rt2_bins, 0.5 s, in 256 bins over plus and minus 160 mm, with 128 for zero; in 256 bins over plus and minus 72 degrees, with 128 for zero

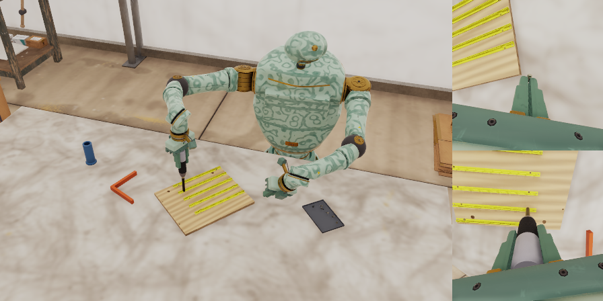R 593 -388 166, 0 0 -100, 89 -46 0, 30. L 588 -57 65, -30 -54 -79, -36 83 -43, 2. Base. Camera 1832 58 1240, -77 -17 -61, -22 98 0

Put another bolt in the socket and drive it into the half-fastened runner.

0 128 128 127 128 128 128 207 115 70 122 146 178 181 255 128 128 128
